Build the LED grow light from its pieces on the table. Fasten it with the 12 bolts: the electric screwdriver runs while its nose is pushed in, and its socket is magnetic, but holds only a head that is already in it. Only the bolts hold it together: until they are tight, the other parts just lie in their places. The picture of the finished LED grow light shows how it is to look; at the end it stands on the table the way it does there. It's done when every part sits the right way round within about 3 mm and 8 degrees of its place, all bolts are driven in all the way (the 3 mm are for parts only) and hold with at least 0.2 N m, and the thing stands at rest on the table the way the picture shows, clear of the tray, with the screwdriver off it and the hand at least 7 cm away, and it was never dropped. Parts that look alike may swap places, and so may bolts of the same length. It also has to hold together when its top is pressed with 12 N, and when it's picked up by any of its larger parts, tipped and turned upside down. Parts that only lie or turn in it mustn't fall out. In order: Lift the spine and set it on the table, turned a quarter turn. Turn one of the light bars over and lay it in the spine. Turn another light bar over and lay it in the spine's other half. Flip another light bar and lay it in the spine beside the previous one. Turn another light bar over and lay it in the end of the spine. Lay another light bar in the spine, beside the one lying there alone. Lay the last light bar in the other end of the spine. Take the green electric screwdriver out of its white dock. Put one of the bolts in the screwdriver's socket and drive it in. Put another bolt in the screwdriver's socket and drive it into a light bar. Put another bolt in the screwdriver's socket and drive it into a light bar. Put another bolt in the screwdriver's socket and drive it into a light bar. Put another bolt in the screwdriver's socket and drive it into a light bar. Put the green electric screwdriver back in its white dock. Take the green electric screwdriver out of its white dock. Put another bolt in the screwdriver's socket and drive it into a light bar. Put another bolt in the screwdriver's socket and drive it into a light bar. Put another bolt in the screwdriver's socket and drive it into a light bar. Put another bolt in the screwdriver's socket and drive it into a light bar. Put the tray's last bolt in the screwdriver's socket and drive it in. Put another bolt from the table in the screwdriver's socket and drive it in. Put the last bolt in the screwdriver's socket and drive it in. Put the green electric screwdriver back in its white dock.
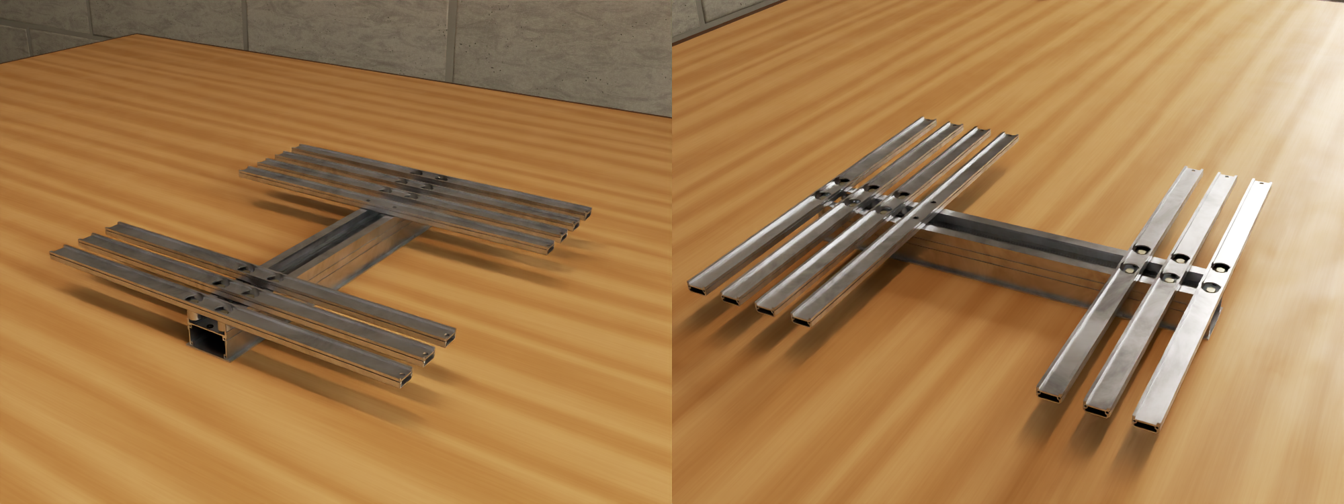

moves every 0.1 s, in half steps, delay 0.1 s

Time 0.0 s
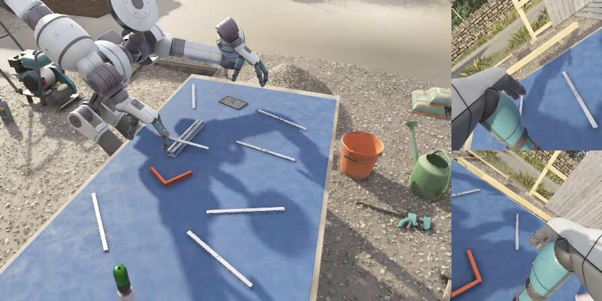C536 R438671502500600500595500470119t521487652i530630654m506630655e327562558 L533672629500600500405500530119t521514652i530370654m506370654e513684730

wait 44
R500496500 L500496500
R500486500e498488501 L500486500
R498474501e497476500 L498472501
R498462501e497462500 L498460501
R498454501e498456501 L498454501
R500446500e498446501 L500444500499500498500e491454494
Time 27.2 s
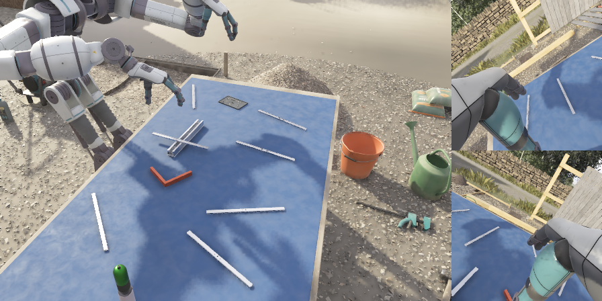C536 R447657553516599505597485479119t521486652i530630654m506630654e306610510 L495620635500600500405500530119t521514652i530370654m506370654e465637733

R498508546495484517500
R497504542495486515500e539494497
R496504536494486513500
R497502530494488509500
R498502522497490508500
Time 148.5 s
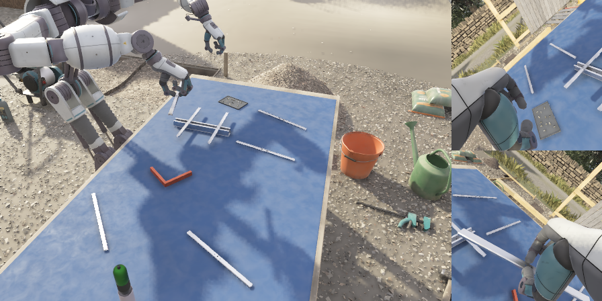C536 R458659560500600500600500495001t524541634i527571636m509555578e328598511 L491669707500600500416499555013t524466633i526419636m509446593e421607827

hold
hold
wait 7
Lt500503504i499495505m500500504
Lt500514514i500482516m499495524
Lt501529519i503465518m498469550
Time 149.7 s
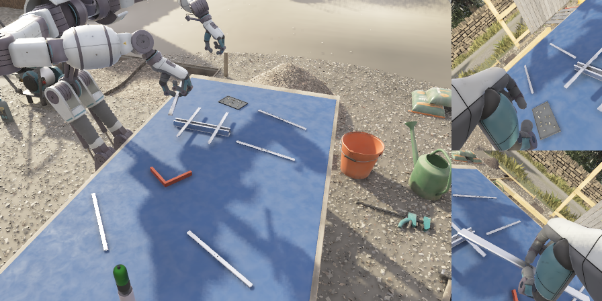C536 R458659560500600500600500495001t524541634i527571636m509555578e328598511 L491669707500600500416500555022t524471640i525411644m509446602e421607827

Lt499538513i506463510m499441552
Lt498530504i507474501m501433532
Lt497517500i505489499m503462510
Lt498507499i503496499m502480500
Lt499504499
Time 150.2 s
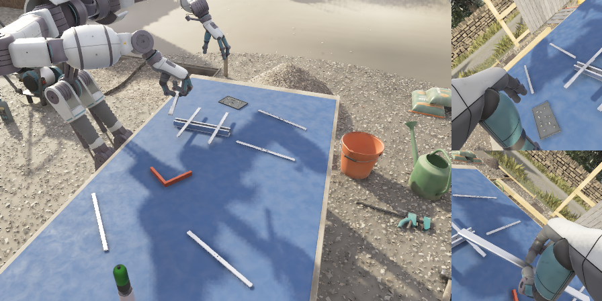C536 R458659560500600500600500495001t524541634i527571636m509555578e328598511 L491669707500600500416499555117t522511653i533371654m509377655e421607827

hold
Li500499500m500498500
hold
hold
hold
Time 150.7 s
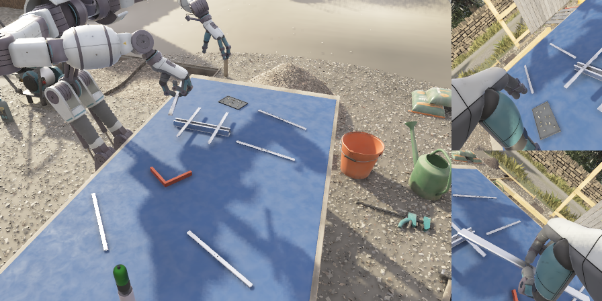C536 R458659560500600500600500495001t524541634i527571636m509555578e328598511 L491669707500600500416500555119t521514652i534370654m509369654e421607827

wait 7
Lt500494501i500501500m500502500
R503500505502502502500 L503500496499498504500t500490501i500504501m500505500
R507502509505506505500 L505502493497494508500t500488501i500507501m500508500
R517506519515512509500 L511504484493488515500t500489500i500509500m500510500
R526512529522520514500 L514508476490480523500t500490500i500510500m500511500
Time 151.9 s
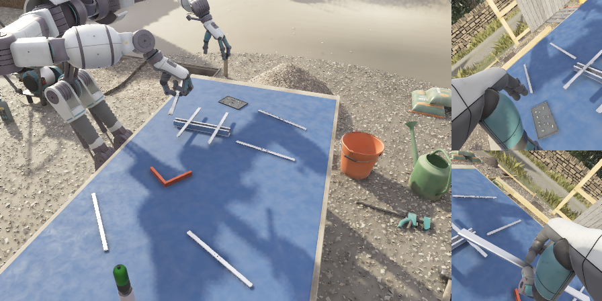C536 R460659563496600507599504489001t524541634i527571636m509555578e331598511 L491669705492600497413495550098t522499653i533380655m509380654e423607825

R536516541529526519500 L520510465488472533500t500490500i500510500m500511500
R542522550535532522500 L525514458485466540500t500490500i500510500m500510500
R547522557540538525500e578498517 L528516452482464544500t500489500i500510500m500510500
R549524559542540527500 L527514452482462546500t500489500i500510500m500510500
R546522561542540527500 L527512452482460546500t500489500i500510500m500511500
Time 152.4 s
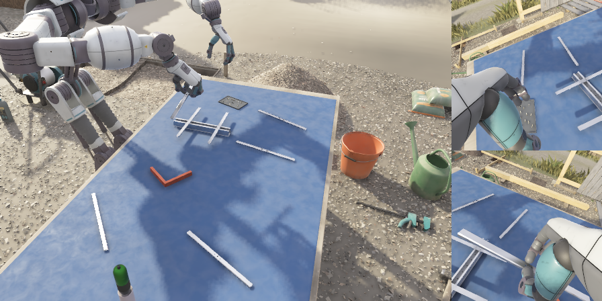C536 R469663576484591538590529468001t524542634i527571636m509555578e349597515 L496671694464591479409470528068t521484653i533395655m509395654e435607815

R541530560542538527500e564516517 L524518455482460548500t500491500i500511500m500511500
R542524560542540525500 L524518453480460545500t500492500i500511500m500511500e535518463
R542524560542540526500 L522516455480460545500t500492500i500511500m500511500
R544520562542540525500 L522510453480460545500t500503500i500501500m500500501
R540530562544540526500 L520520455482460548500t500498500i500502500m500501500
